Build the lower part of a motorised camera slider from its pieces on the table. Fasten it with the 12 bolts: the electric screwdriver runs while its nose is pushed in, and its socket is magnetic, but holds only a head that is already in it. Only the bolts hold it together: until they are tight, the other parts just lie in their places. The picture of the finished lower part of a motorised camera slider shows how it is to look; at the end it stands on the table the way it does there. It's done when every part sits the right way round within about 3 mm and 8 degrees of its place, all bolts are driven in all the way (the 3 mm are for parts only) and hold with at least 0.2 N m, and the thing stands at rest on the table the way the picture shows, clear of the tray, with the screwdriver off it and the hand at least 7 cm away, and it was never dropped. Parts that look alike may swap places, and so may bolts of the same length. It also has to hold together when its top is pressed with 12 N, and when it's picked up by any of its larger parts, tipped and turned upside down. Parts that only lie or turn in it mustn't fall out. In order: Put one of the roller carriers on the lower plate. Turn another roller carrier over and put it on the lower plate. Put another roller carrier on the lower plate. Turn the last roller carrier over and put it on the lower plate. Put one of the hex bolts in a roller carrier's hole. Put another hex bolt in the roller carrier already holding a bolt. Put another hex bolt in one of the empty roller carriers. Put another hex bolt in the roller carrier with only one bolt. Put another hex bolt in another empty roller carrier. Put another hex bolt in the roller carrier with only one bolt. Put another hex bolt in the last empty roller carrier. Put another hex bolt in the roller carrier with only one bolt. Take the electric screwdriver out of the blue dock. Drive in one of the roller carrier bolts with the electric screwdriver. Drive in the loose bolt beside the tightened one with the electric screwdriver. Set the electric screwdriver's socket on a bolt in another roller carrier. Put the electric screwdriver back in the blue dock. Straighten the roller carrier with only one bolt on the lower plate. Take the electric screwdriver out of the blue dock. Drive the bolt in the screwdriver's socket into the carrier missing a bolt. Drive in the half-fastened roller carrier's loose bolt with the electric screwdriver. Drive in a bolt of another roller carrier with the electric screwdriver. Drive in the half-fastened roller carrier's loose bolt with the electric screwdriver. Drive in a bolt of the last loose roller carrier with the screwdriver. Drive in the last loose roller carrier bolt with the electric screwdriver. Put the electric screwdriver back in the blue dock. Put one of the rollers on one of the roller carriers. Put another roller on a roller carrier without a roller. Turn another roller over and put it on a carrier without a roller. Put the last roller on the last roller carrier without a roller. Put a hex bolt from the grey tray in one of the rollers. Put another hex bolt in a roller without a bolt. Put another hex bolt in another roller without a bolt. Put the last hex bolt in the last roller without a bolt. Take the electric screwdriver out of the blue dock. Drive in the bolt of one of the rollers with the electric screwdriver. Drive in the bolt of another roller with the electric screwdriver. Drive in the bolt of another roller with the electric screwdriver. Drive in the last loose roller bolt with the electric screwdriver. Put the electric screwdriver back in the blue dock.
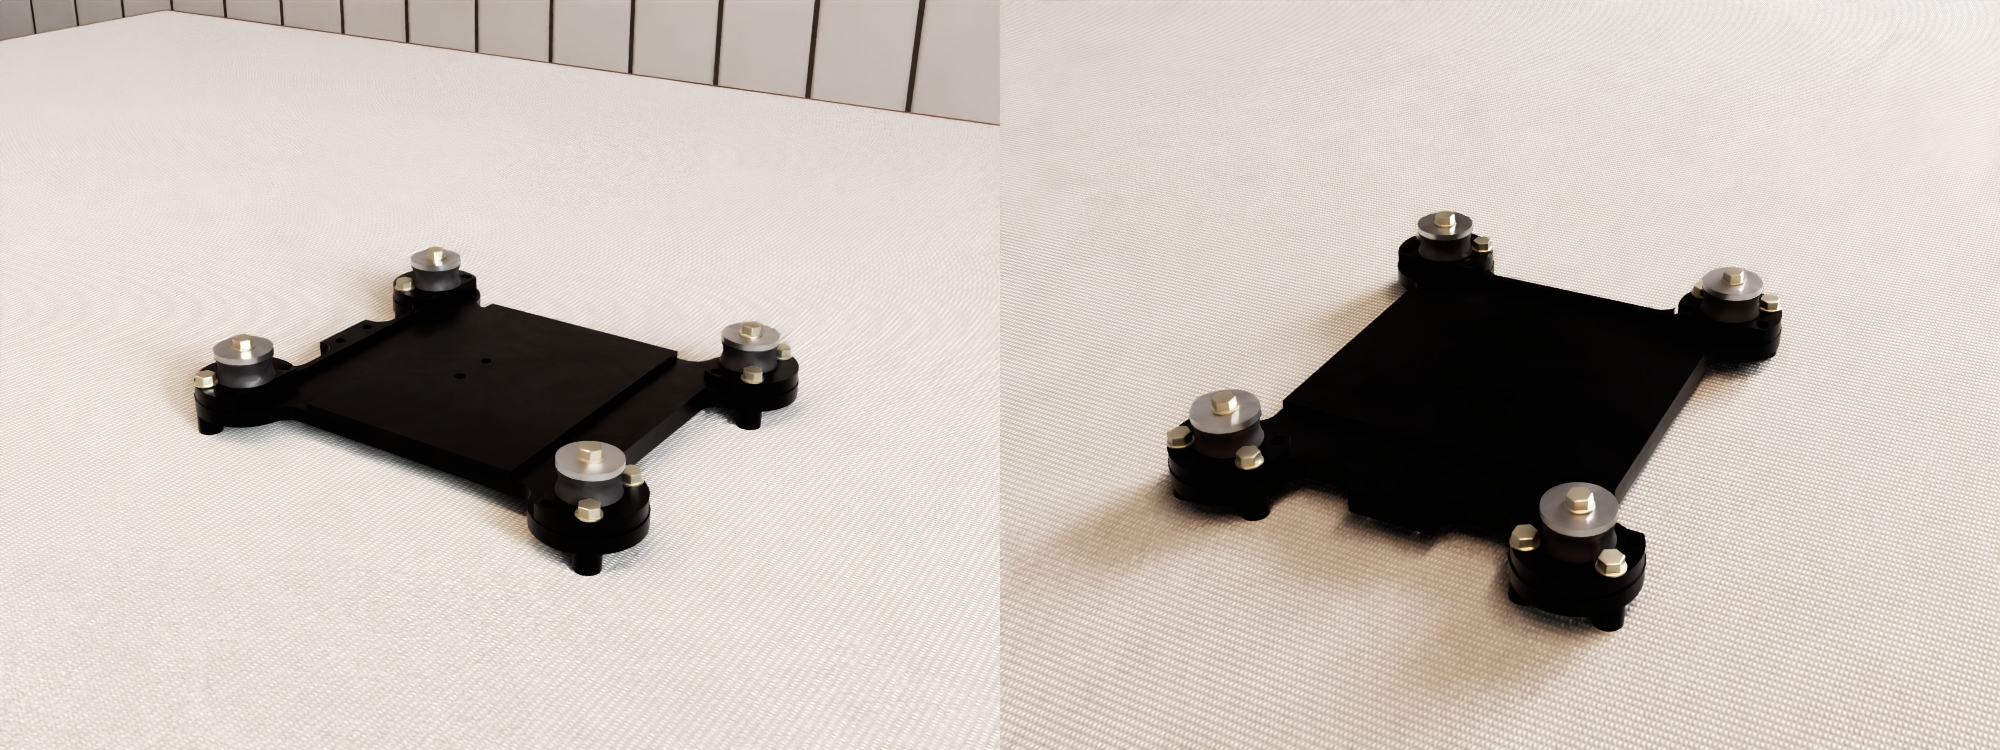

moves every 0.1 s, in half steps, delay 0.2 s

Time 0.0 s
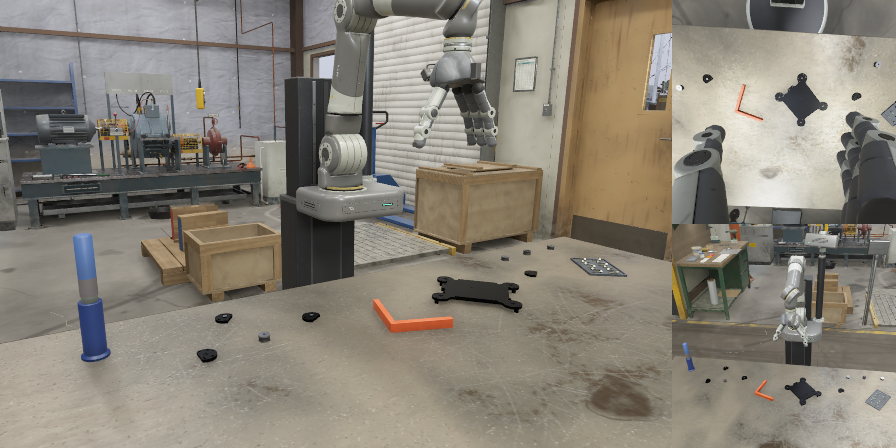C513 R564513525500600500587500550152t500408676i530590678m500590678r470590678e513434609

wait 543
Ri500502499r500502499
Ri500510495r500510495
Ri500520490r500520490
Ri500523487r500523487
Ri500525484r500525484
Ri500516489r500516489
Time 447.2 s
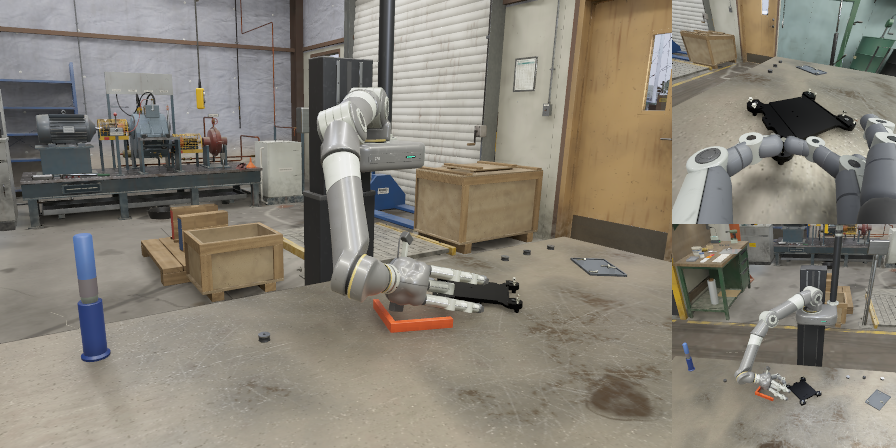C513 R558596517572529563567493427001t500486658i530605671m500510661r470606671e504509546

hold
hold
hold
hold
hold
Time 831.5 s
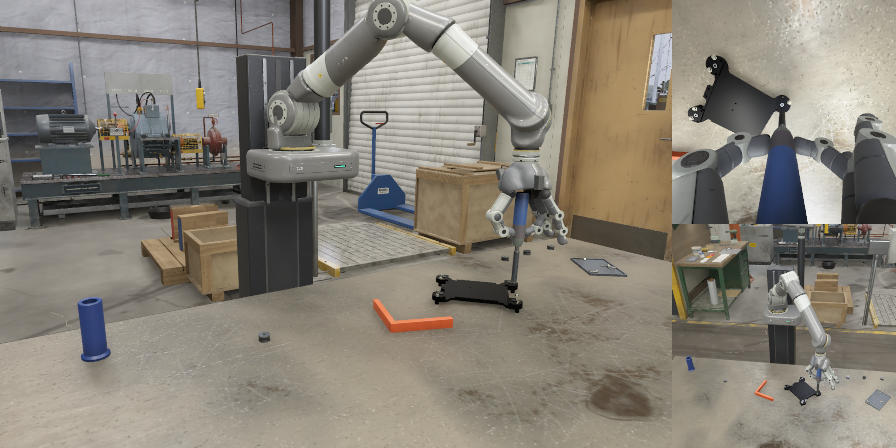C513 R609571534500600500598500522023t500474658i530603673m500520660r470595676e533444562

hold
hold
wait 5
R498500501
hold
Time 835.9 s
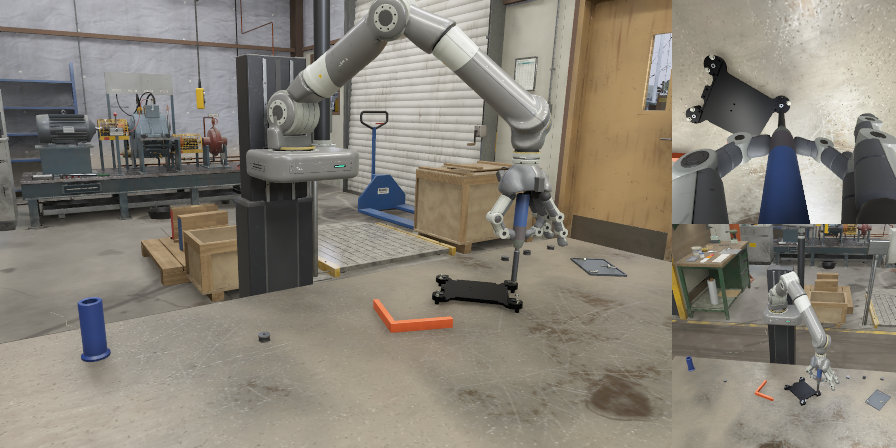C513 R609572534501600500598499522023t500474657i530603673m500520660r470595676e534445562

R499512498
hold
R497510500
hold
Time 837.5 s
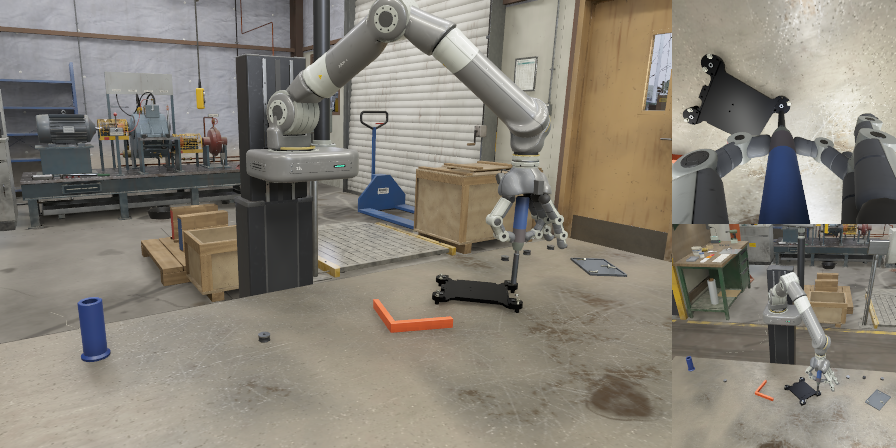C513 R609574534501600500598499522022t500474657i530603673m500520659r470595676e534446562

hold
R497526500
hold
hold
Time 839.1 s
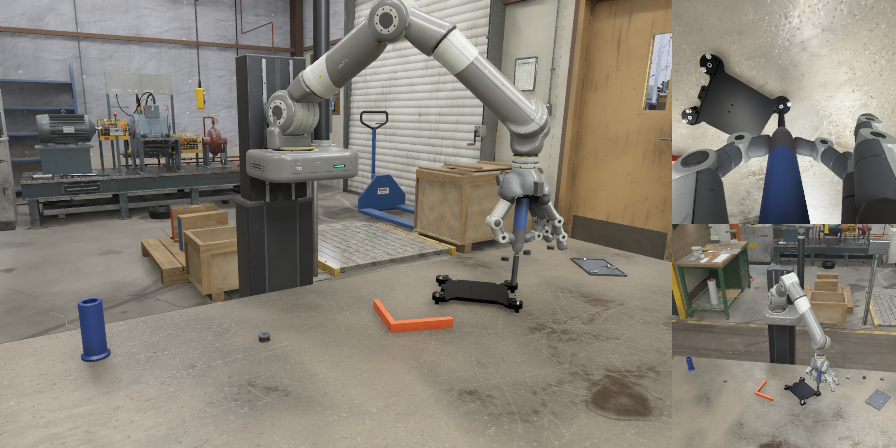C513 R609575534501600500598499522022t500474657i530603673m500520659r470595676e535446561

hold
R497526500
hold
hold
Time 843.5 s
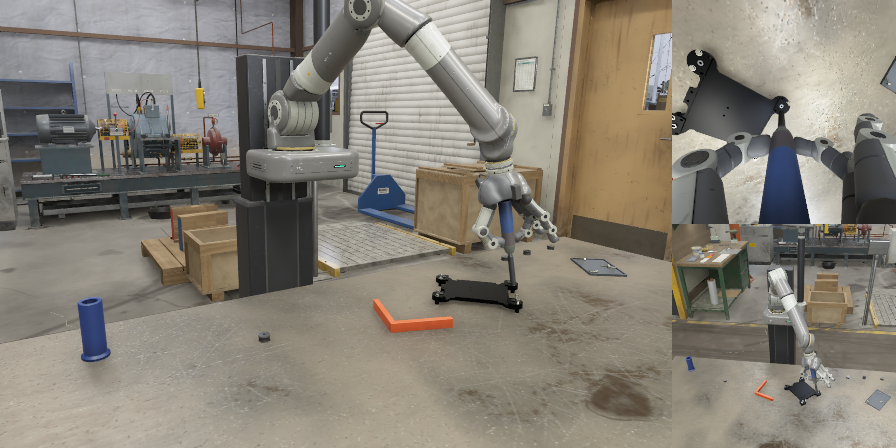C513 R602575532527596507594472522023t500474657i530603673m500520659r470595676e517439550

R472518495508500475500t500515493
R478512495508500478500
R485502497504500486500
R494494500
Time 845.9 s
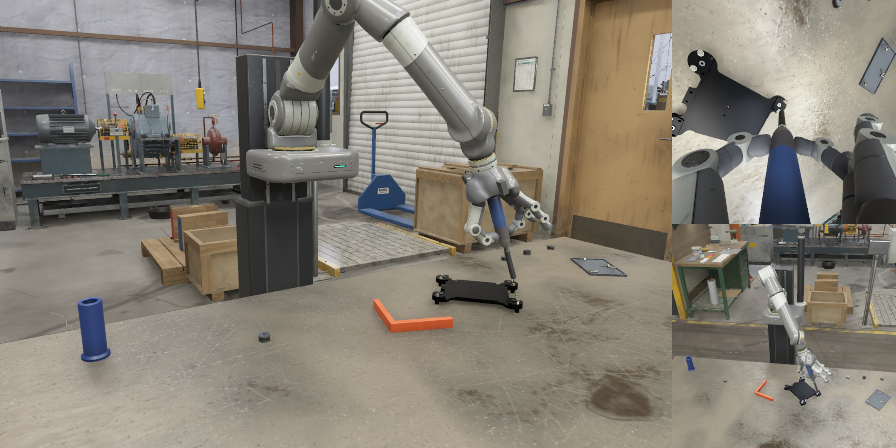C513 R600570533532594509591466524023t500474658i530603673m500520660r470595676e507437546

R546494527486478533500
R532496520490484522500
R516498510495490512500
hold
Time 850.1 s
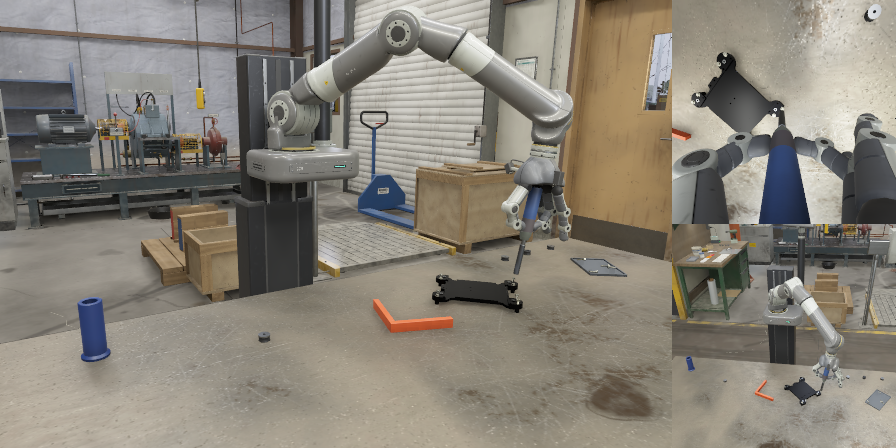C513 R617570541482598499589516542023t500474658i530603673m500520660r470595676e545458565

R498500501
hold
hold
hold
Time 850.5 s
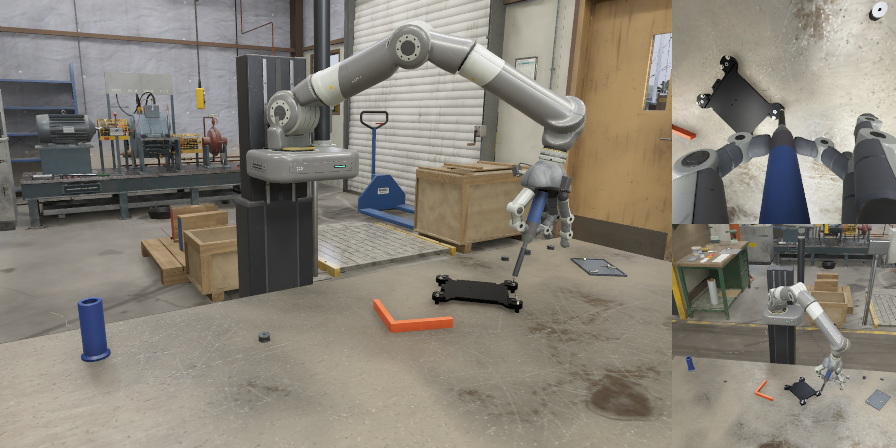C513 R618571541479598499589520542023t500474658i530603673m500520660r470595676e546460566

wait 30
R500500500
R499502498
Rm500476486
hold
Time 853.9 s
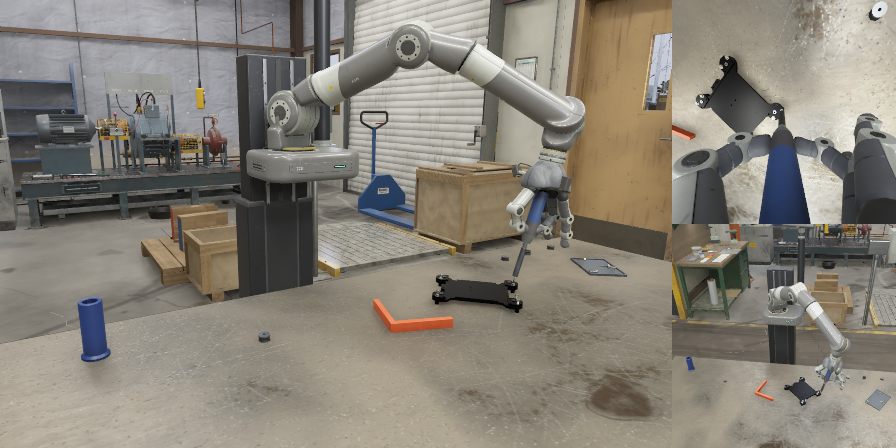C513 R618572541479598499589519542023t500474658i530603673m500520660r470595676e546460566

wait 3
R498502501
R497508500
R497512500
R496516501
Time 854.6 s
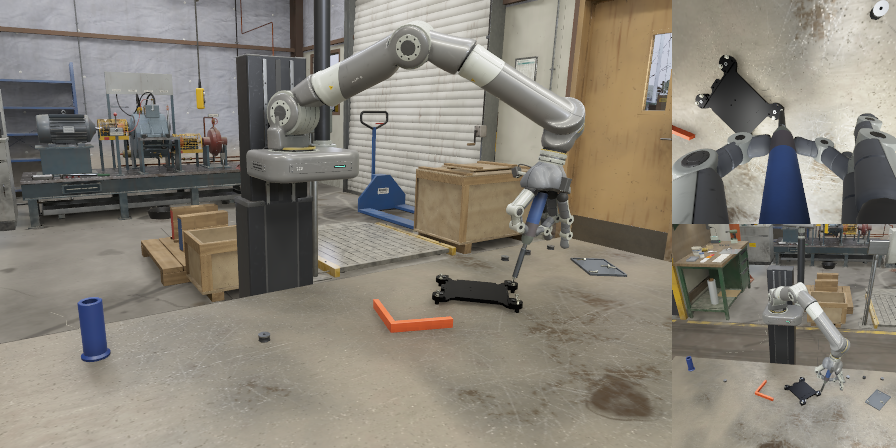C513 R618572541479598499589519542023t500474657i530603673m500520660r470595676e546460566

hold
R496510501
R496512501
R497514500
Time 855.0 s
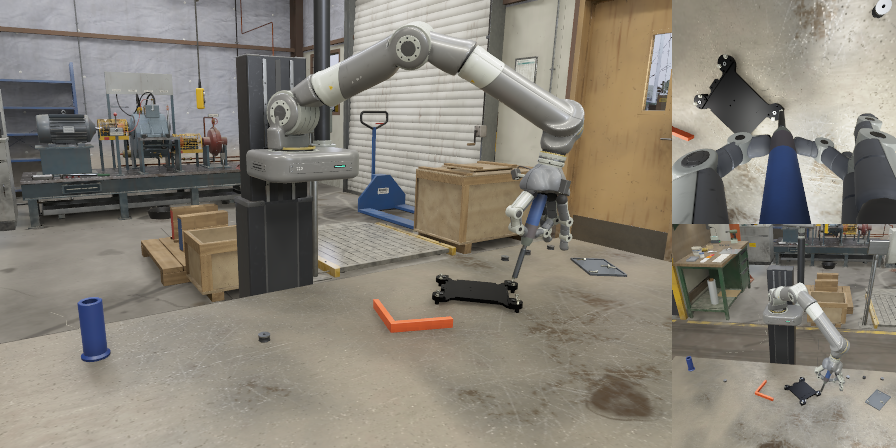C513 R618573541479598498589520542022t500474657i530603673m500520659r470595676e547460566

hold
R497510500
hold
hold
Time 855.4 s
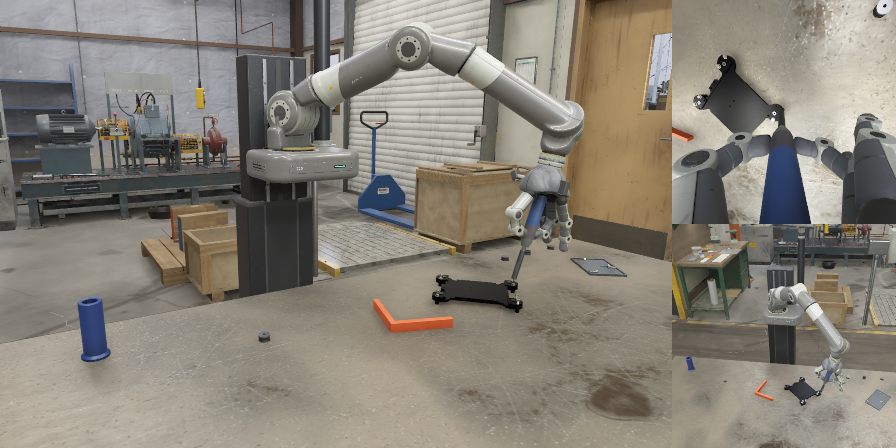C513 R617574541479598498589520542022t500474657i530603673m500520659r470595676e547461566

hold
hold
Re503500503
R497506500
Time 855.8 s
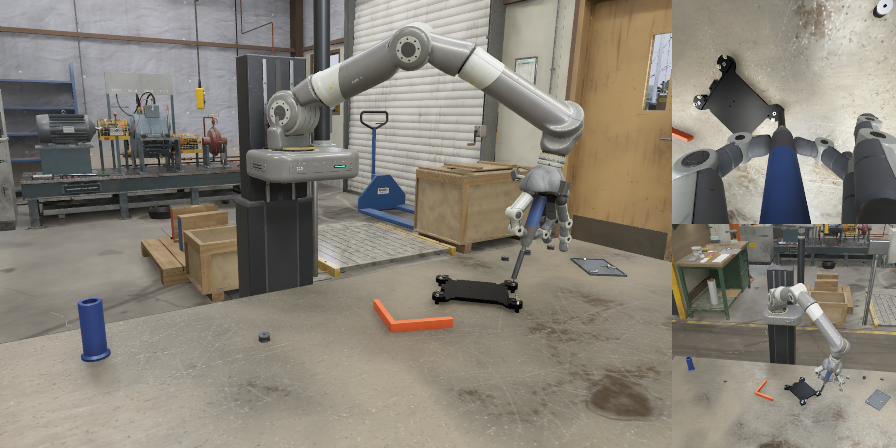C513 R617574541479598498589520542022t500474657i530603673m500520659r470595676e547461566

R499502498500498500500
R496498498500498497500
R492498499502498493500
R487496498502500490500
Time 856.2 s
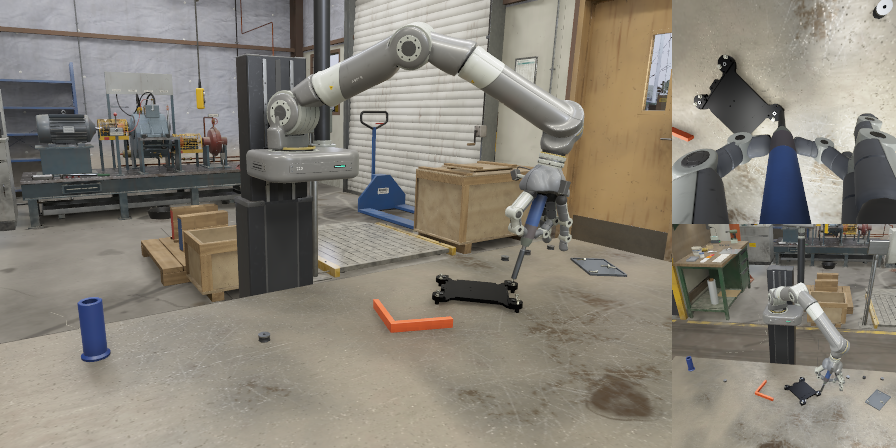C513 R618573541479598498588520542022t500474657i530603673m500520660r470595676e547460566

R485498497502500487500
R483498499501500486500
R483498499501500486500
R485498497502500487500
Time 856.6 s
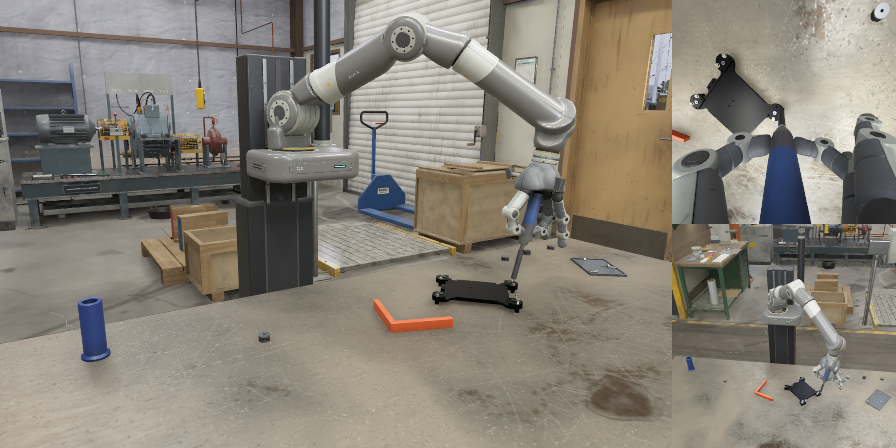C513 R615572541487599499590512543023t500474657i530603673m500520660r470595676e541452564

R485498497502500487500
R485498497501500486500
R485498497502500487500
R489500499501500492500
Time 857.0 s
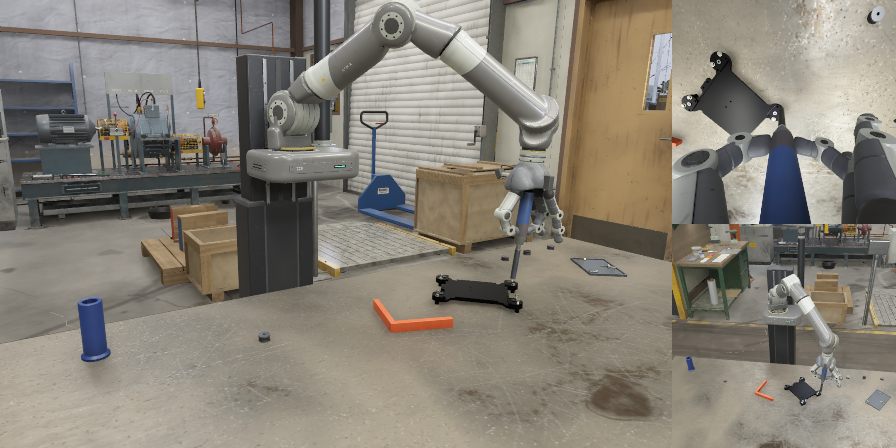C513 R612572541497600500590503543023t500474657i530603673m500520660r470595676e534446561

hold
hold
hold
hold
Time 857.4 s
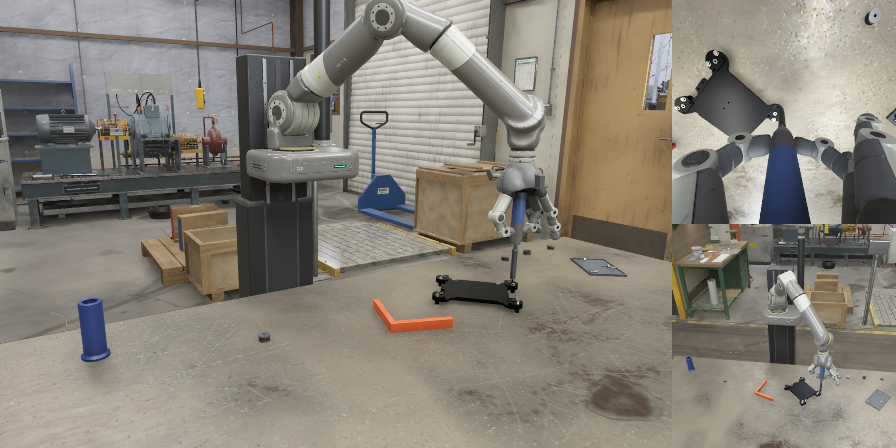C513 R610572541502600501590497543023t500474657i530603673m500520660r470595676e531444560

hold
hold
hold
hold
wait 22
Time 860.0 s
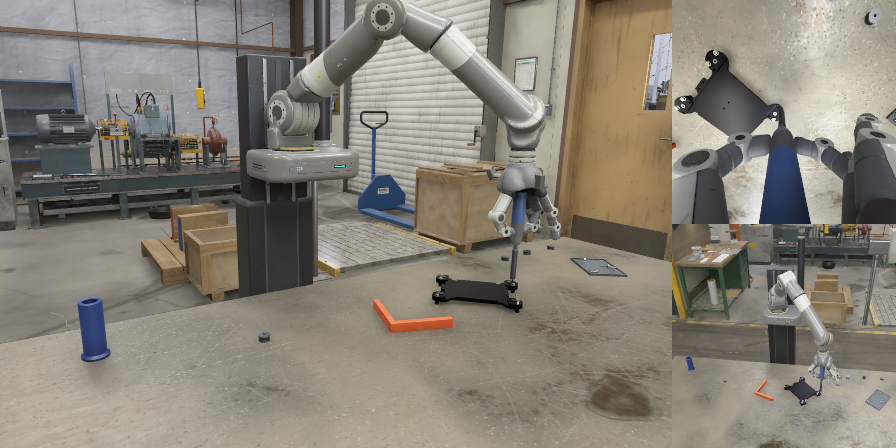C513 R610572541502600501590498543023t500474657i530603673m500520660r470595676e531444560

hold
R500504500
R500508500
R500510500
hold
R498508501
R498510501
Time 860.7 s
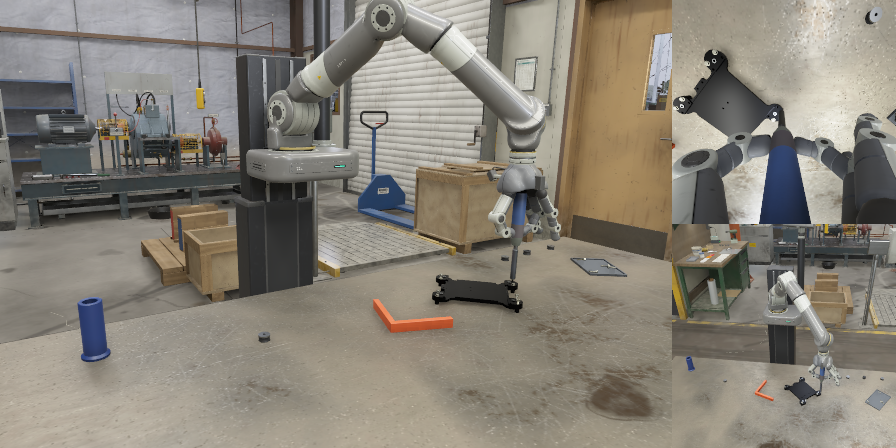C513 R610573541502600501590498543023t500474657i530603674m500520660r470595676e532444560

hold
R499510498m500476487
hold
R498510501
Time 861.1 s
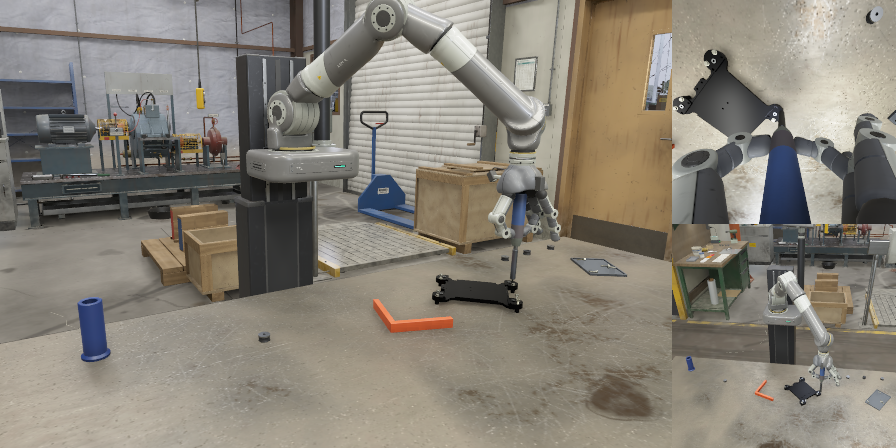C513 R610573541502600501590498543022t500474657i530603674m500520660r470595676e532445560

R498510501
hold
R498512501
hold
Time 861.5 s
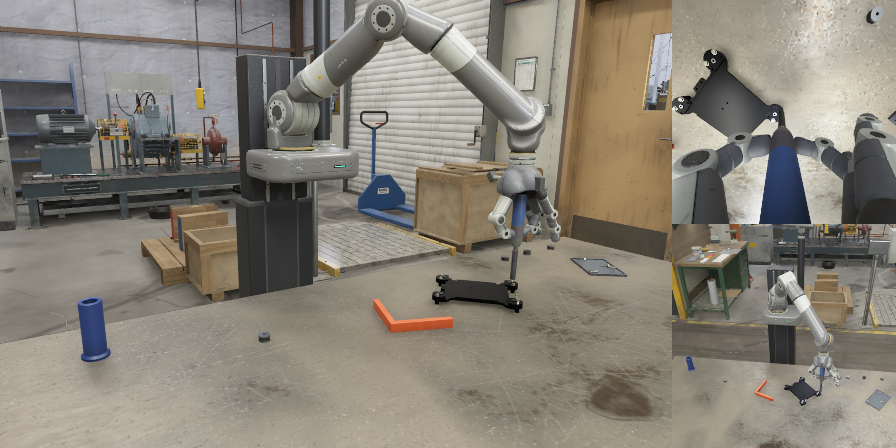C513 R610573541502600501590498543022t500474657i530603674m500520660r470595676e532445560

hold
hold
R499512498
hold
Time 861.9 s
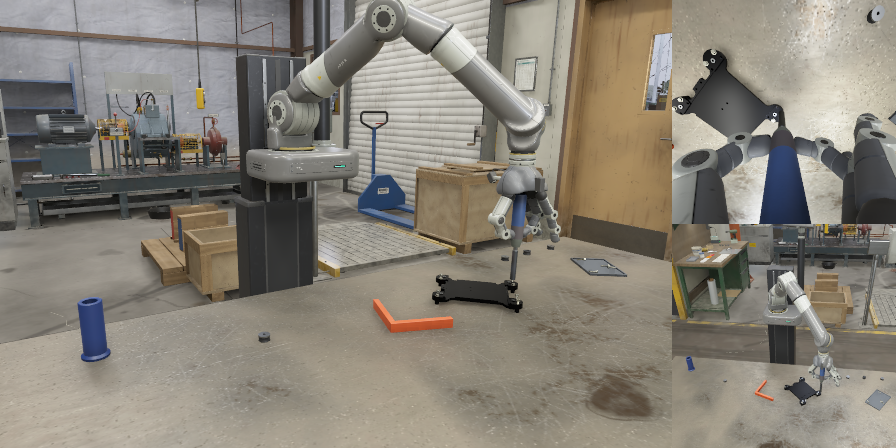C513 R610574541502600501590498543022t500474657i530603674m500520660r470595676e532445560

hold
R498510501
hold
hold
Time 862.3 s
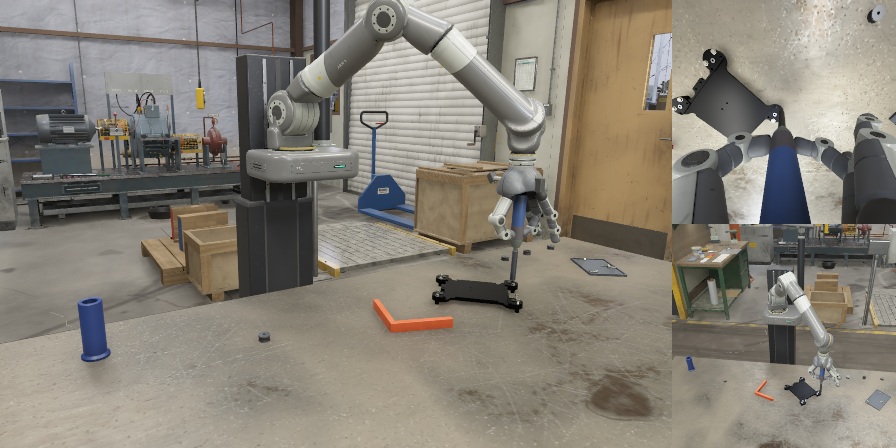C513 R610574541502600501590498543022t500474657i530603674m500520660r470595676e532445560

R498512501
R498516501
R497520500
R497522500
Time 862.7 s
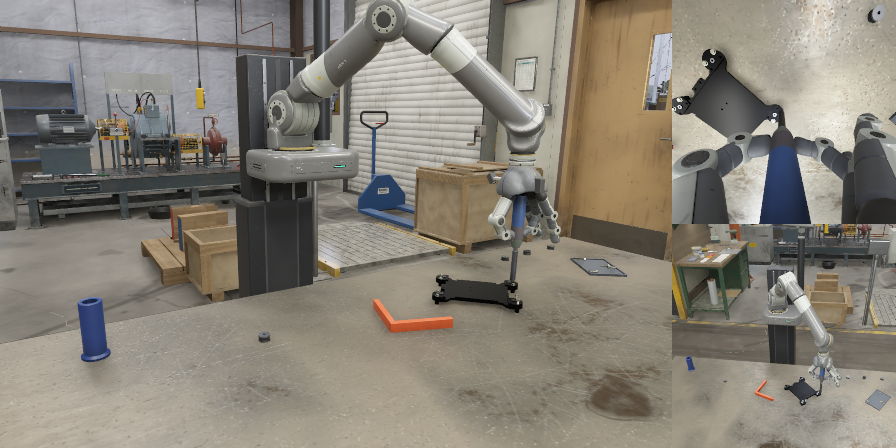C513 R610574541502600501590498543022t500474657i530603674m500520659r470595676e532445560

R497524500t500515493m500476486
R498526501
hold
hold
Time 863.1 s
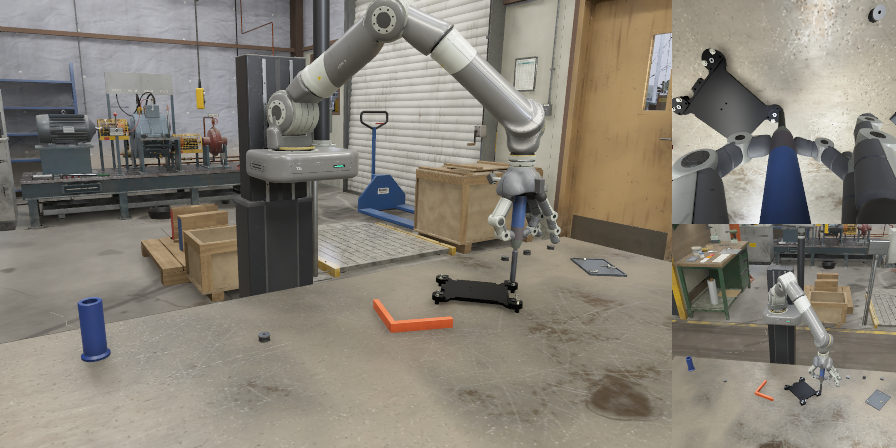C513 R610574541502600501590497543022t500474657i530603674m500520659r470595676e533446560

R497526500
hold
R497526500
hold
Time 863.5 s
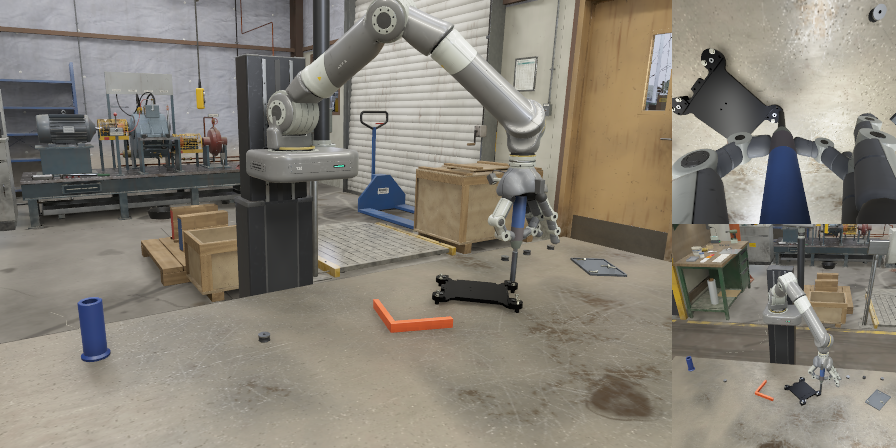C513 R611575541502600501590498543022t500474657i530603674m500520659r470595676e533446560

hold
R497526500
hold
hold
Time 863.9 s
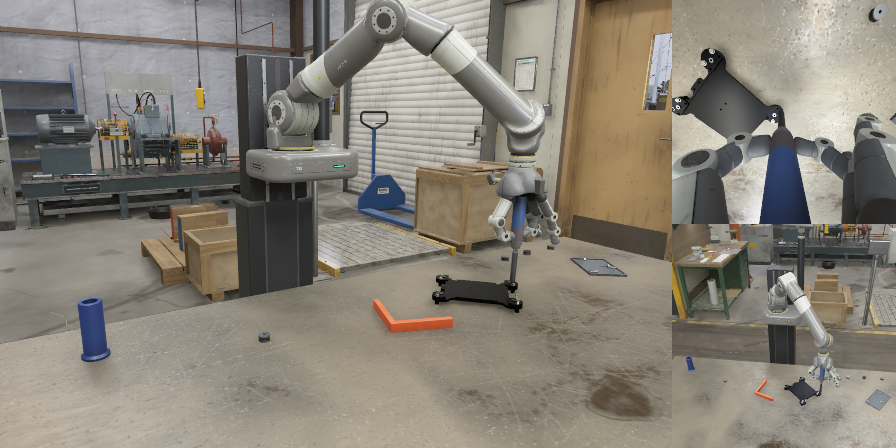C513 R611575541502600501590498543022t500474657i530603674m500520659r470595676e533446560

hold
hold
hold
Re512508508
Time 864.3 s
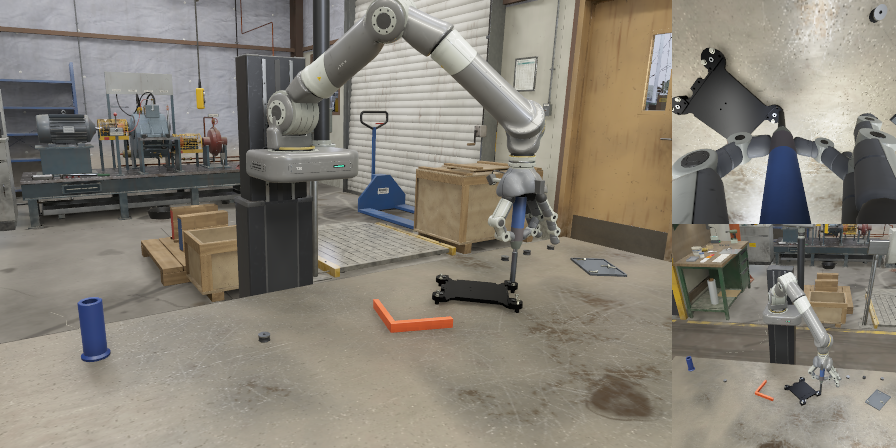C513 R610575540503600501590497543022t500474657i530603674m500520659r470595676e533446559

hold
hold
hold
hold
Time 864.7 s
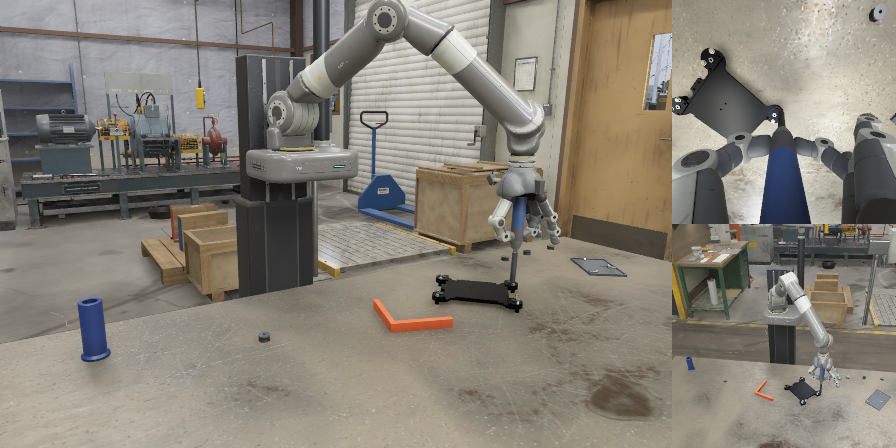C513 R611575541502600501590498543022t500474657i530603674m500520659r470595676e533446561

hold
hold
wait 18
R494524500503500497500
R485520494507500489500
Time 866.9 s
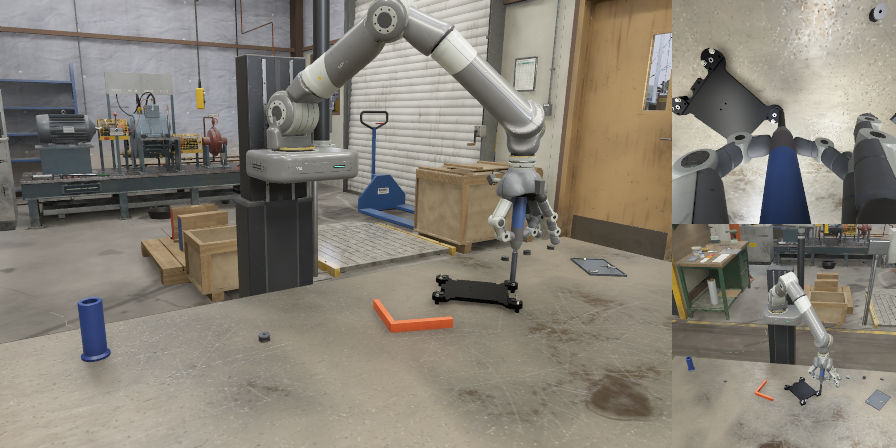C513 R611575541502600501590498543022t500474657i530603674m500520659r470595676e533446561

R478518490509500482500
R474518488510500478500
R474516488511500475500
R471518488512500477500
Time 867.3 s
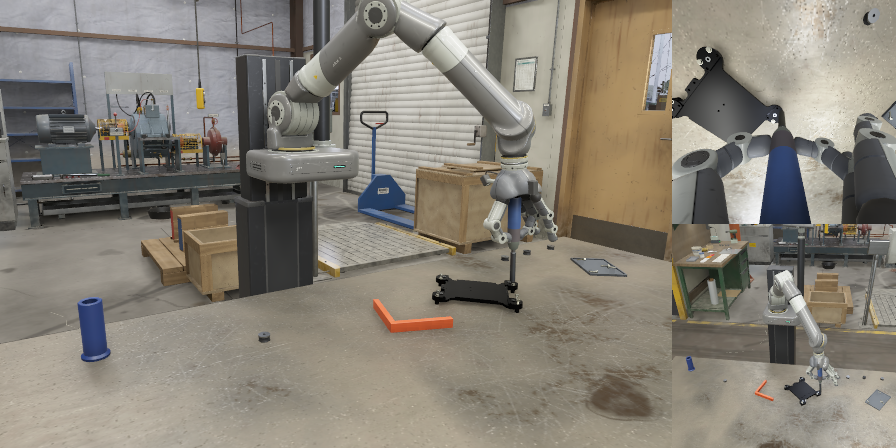C513 R608575539512599505589487543022t500474657i530603674m500520659r470595676e528443557

R471518488512500477500
R471520488512502477500
R471518488512502477500
R474516488512500477500
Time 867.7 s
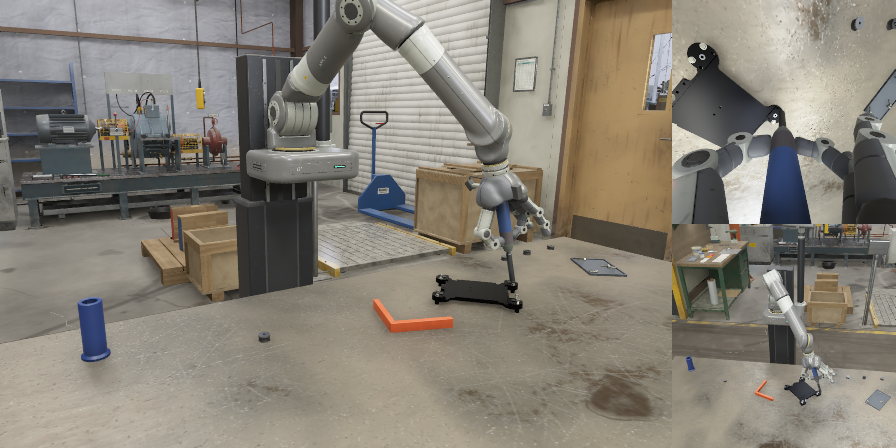C513 R602576537531594514585466541023t500475657i530603674m500521659r470595676e511442544

R479508491510500481500
R488500495507500489500
R497494500
R501490502m500475486
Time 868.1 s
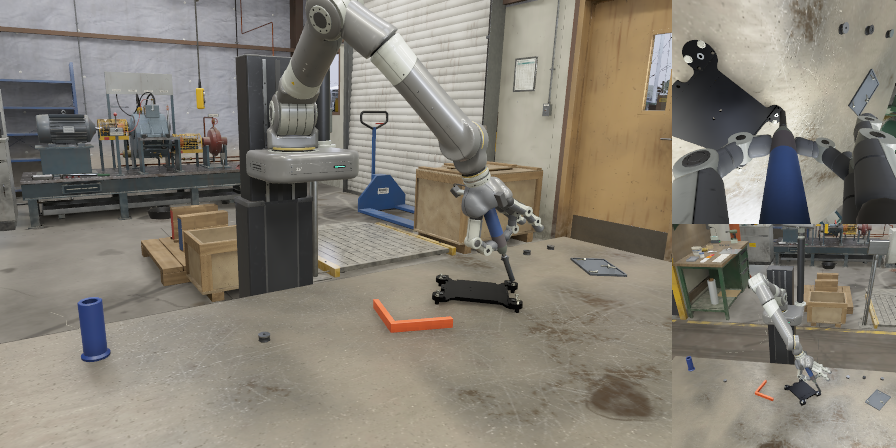C513 R598576535543588520579453538023t500475657i530603674m500521659r470595676e499446535

R501488502
R500492500
hold
hold
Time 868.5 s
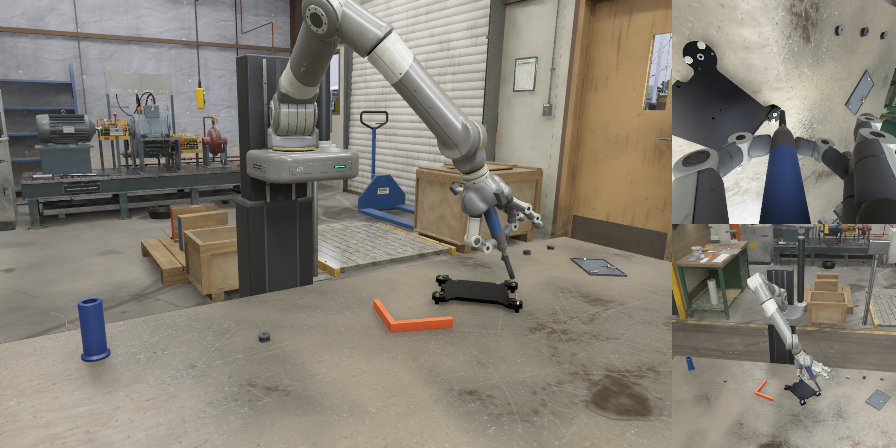C513 R598574535544588520579452538023t500475657i530603674m500521659r470595676e497446534

hold
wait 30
R501496502498500501500
R507484505496500508500
R514470504491500518500
